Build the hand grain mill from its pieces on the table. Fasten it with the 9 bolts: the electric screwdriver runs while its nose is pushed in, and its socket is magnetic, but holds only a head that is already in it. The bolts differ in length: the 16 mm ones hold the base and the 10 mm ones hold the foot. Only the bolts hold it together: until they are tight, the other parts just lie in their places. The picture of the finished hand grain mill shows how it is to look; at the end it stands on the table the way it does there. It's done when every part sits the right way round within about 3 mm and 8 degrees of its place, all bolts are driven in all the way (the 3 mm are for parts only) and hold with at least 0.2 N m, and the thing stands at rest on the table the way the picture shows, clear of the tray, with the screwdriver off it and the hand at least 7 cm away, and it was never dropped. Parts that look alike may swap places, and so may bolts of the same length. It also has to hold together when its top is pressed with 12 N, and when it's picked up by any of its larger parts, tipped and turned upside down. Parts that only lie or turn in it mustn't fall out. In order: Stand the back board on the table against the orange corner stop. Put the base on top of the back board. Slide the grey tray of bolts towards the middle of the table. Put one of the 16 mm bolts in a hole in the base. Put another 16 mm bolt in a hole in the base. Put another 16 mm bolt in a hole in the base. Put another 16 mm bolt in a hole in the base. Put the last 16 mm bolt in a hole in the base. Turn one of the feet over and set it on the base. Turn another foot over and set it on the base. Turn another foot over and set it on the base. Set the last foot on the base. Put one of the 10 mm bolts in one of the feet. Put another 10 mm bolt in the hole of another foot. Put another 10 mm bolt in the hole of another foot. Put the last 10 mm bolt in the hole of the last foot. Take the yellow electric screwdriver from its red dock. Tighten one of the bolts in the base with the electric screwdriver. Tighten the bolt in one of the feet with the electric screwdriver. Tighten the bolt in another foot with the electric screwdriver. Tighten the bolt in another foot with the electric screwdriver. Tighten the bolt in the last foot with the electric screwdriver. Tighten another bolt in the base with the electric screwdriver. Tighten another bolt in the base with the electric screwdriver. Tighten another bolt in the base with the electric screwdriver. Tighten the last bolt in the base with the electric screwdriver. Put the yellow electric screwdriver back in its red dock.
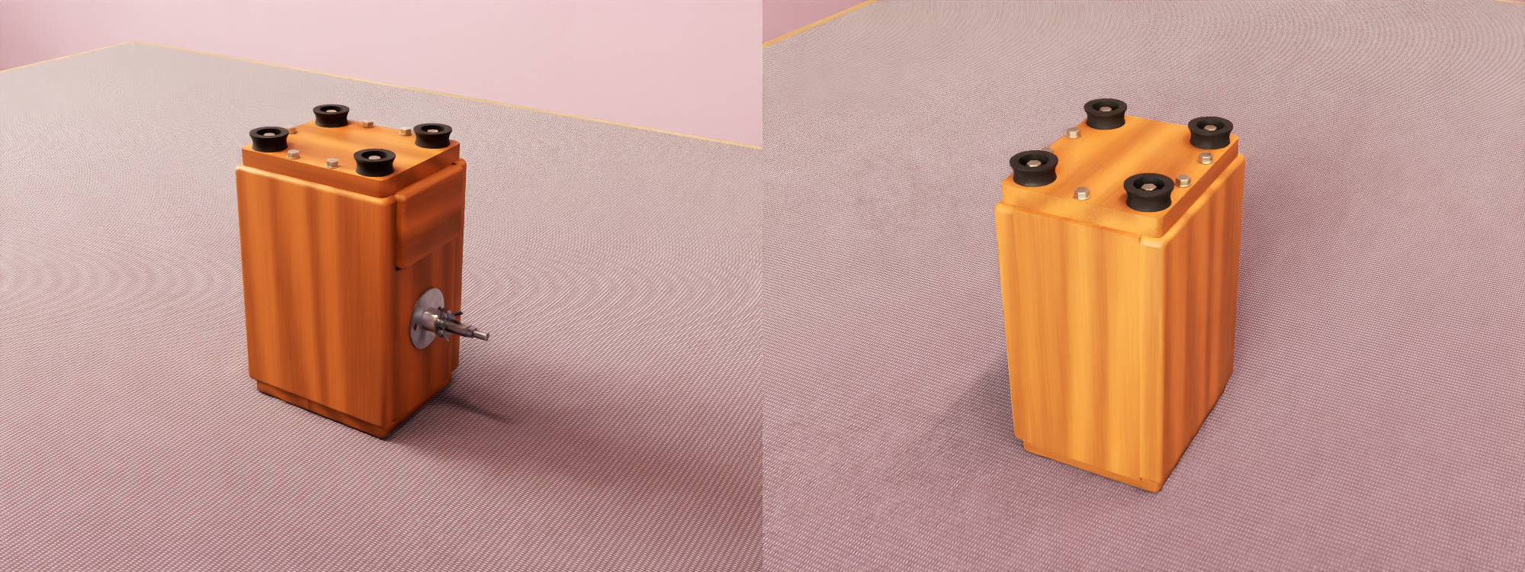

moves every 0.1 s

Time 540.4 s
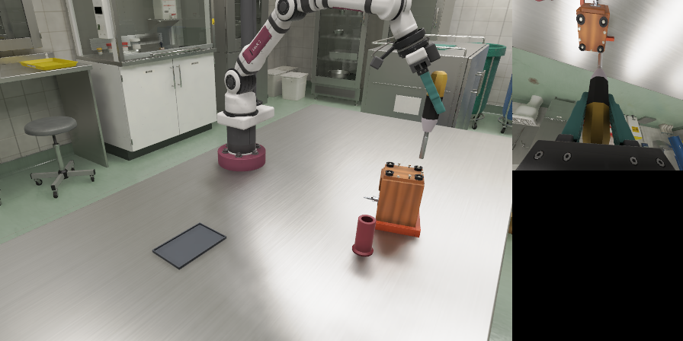C525 R605558452549585481535500594033

R499507500
R499507500
R499506500
R499505500
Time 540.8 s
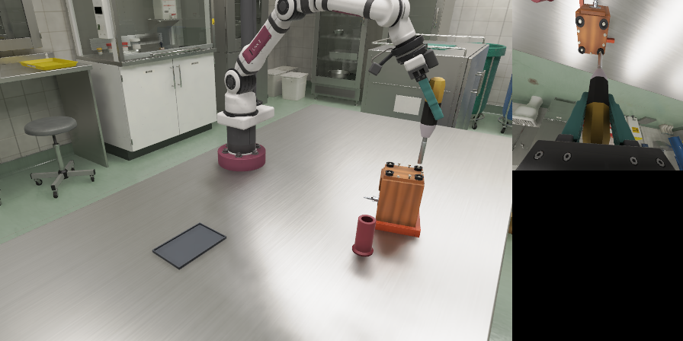C525 R605561452549585481535500594033

R499504500
R499503500
R500502500
hold
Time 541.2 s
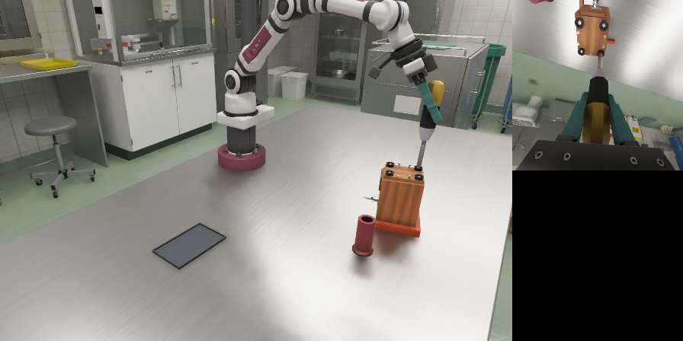C525 R605563452549585481535500594033

R500501501
hold
R500501501
R500501501
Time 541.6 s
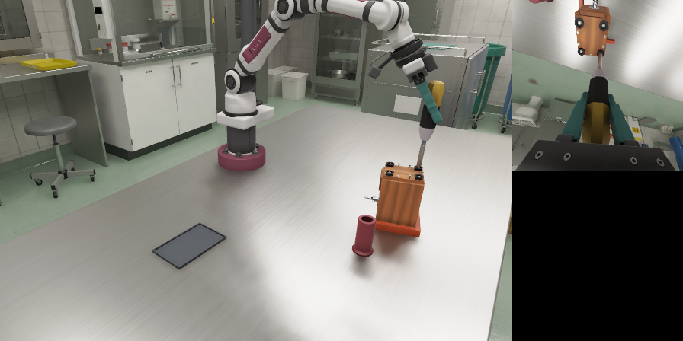C525 R605563452549585481535501594033

R500501501
hold
hold
R500501500
